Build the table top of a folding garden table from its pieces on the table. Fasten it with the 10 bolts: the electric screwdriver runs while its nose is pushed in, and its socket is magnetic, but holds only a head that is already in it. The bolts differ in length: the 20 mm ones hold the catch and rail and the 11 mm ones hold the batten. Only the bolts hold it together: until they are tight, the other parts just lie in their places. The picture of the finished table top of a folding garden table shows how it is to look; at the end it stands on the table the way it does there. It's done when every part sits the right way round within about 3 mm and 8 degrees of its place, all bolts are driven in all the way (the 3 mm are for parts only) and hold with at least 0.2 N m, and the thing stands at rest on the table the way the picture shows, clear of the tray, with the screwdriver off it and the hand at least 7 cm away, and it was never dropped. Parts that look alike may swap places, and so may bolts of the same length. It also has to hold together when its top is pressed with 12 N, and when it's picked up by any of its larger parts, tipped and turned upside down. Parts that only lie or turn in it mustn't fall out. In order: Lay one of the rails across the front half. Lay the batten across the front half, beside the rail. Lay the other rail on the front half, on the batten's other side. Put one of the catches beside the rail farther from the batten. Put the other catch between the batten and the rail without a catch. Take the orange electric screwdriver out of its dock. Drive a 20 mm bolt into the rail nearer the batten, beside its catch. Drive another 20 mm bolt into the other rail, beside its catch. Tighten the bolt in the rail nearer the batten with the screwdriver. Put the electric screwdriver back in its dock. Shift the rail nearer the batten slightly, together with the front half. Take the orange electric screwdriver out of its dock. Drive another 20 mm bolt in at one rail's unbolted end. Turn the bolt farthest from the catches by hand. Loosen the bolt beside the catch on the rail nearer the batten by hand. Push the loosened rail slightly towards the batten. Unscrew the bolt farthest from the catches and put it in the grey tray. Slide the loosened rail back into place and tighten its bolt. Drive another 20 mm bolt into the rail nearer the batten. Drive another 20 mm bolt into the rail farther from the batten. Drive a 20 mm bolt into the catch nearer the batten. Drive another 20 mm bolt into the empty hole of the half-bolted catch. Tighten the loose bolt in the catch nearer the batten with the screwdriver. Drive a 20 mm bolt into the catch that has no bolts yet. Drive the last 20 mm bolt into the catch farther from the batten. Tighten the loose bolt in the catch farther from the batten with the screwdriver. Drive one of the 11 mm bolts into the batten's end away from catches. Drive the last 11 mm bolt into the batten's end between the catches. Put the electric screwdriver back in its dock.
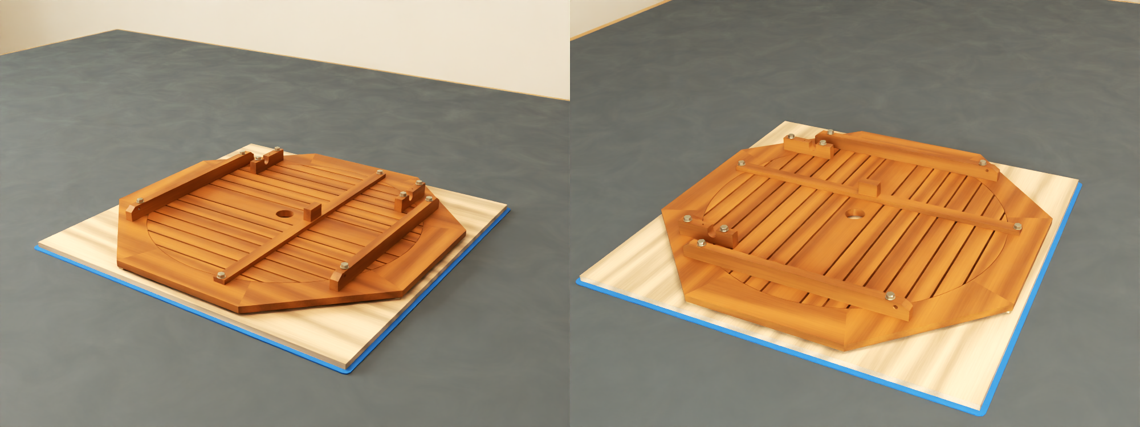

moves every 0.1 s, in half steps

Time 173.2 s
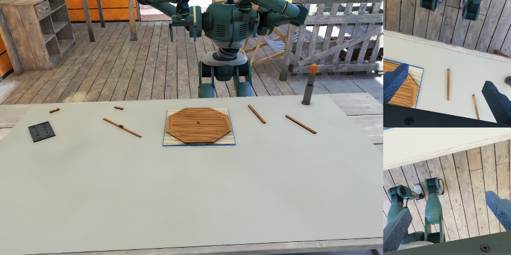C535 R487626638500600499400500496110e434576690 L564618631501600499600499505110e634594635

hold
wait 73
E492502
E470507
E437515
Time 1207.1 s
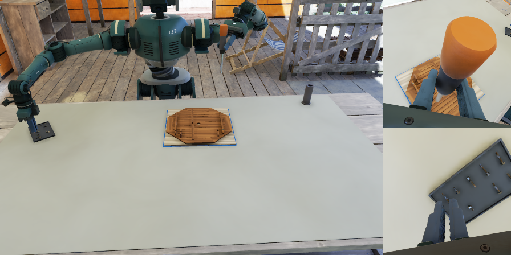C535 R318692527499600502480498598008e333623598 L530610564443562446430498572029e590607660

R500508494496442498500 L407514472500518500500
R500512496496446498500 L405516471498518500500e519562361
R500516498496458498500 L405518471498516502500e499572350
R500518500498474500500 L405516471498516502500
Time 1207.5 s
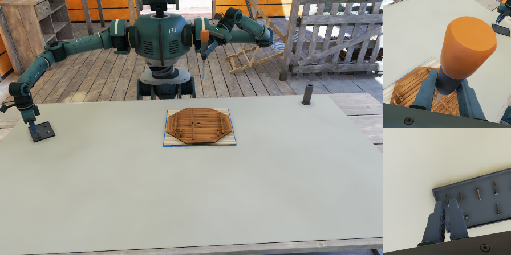C535 R318695526500600499447501585008e333623598 L509614558436562454440499580029e594619630

R500518500500488500500 L405520473500518500500e465552362
R500512498 L405522475500518500500
R500506500 L407524476500516500500
L409526474500516502500
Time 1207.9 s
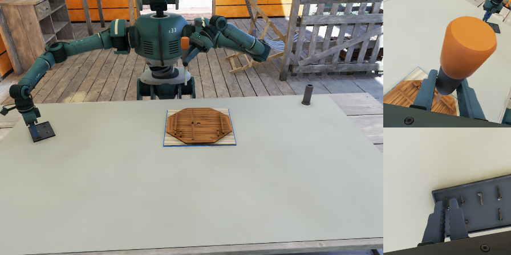C535 R318697526500600499444501583008e334624597 L488619552431562462451499587029e584629603

L409526472500518502500
L407526472500518502500
L407528472498516500500
L411530474498516500500
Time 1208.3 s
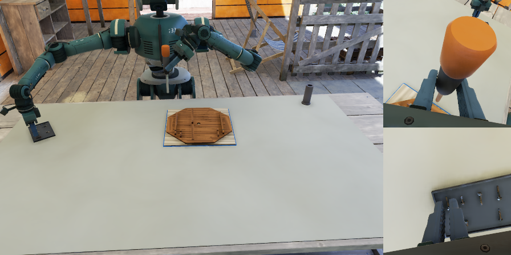C535 R318697526500600499444501583008e334624598 L468626546427562471463499593029e570634585

L413532474500518502500
R500500500 L417534474500518502500
L423534476500516500500
L431530481500512500500
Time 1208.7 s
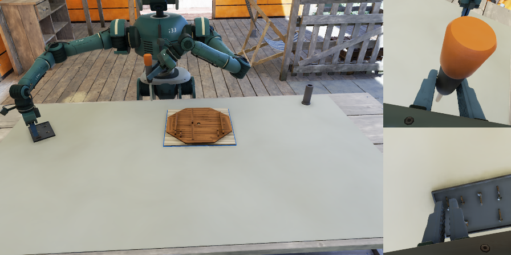C535 R318697526500600499444501583008e334624598 L450633541424562481475498597029e555638575

L451522486500508502500
L472514491500506502500
L490506496
hold
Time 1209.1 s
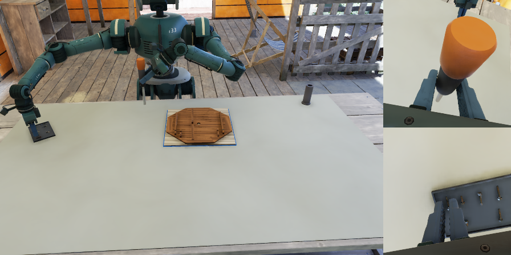C535 R318697526500600499444501583008e334624598 L444636539423562484478498598029e549640572

hold
hold
L500498500
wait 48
R500502500
R500506500
R502508500
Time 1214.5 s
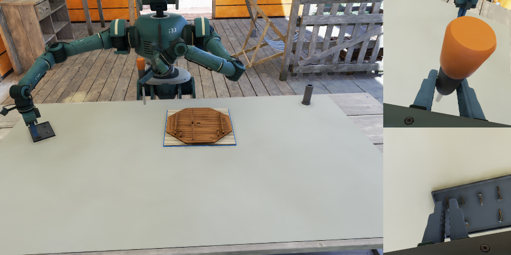C535 R318697526500600499444501583008e334624597 L444636539423561484478498598029e549640572

R502510502500498500500
R502510502
R500510502
R500510500
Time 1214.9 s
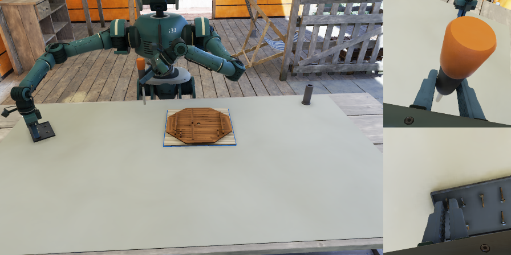C535 R318700526500600499444501583008e334625597 L444636539423561484478498598029e549640572

R500510500
R500508500
R500508500
R500508500
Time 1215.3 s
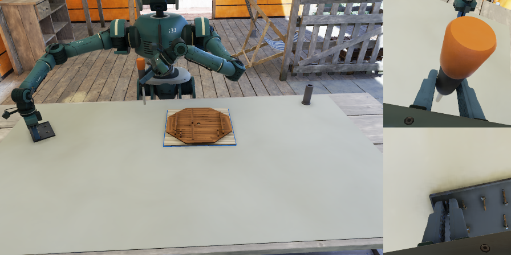C535 R318702526500600499444501583008e334626597 L444636539423561484478498598029e549640572

R500508500
R500508500
R500500500
hold
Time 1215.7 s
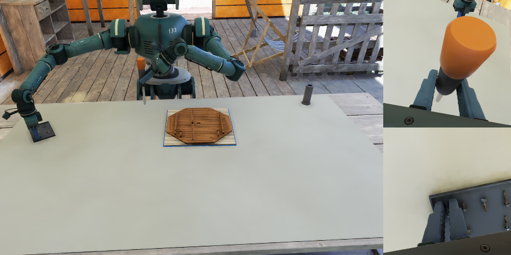C535 R318702526500600499444501583008e334626597 L444636539423561484478498598029e549640572

hold
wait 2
R500500500500500500492
hold
hold
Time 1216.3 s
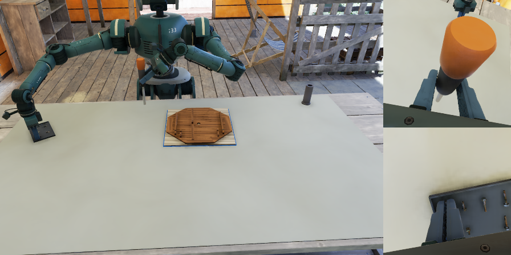C535 R318702526500600499444501583001e334626597 L444636539423561484478498598029e549640572

hold
hold
hold
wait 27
R500496500
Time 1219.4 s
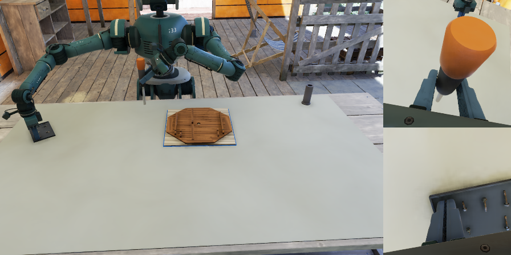C535 R318702526500600499444501583002e334626597 L444636539423561484478498598029e549640572

R500490502
R506476502502502498500 L502500500
R516460505504504494500 L504500500500500498500
R532454510507506488500 L504500500
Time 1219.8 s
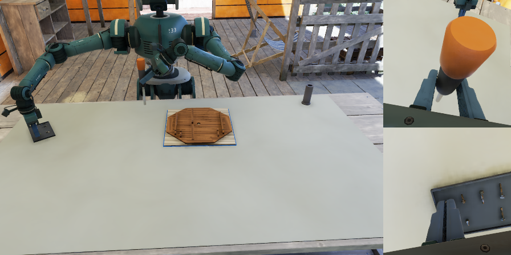C535 R320697527502600500445501583002e334624598 L444636539423562484478498598029e549639572

R551456512511510482500 L504500502
R571462515513514477500
R589468518515514473500 L502500500500502500500
R595474523515516471500 L502500500
